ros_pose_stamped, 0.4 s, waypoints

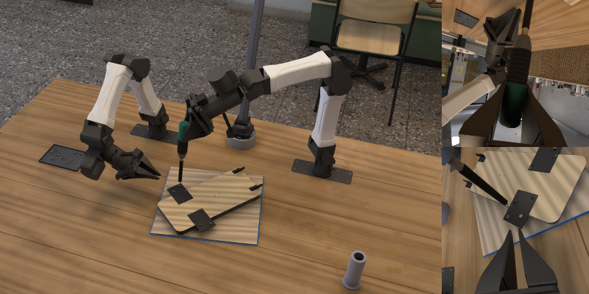R 349 -169 91, -21 71 -67, 96 0 -29, 10. L 319 -82 246, 46 -76 -46, 86 51 0, 30. Camera 1355 363 1150, -73 -24 -64, -32 95 1
right_pose: {position: {x: 0.3488, y: -0.1693, z: 0.0912}, orientation: {x: -0.685, y: -0.605, z: -0.174, w: 0.368}}
right_gripper: {position: 0.0105}
left_pose: {position: {x: 0.3186, y: -0.0825, z: 0.2458}, orientation: {x: 0.422, y: 0.742, z: -0.257, w: 0.454}}
left_gripper: {position: 0.0299}

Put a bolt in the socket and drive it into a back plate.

right_pose: {position: {x: 0.3512, y: -0.1695, z: 0.0902}, orientation: {x: -0.702, y: -0.584, z: -0.164, w: 0.373}}
left_pose: {position: {x: 0.3276, y: -0.0787, z: 0.2260}, orientation: {x: 0.400, y: 0.771, z: -0.229, w: 0.439}}
left_gripper: {position: 0.0199}
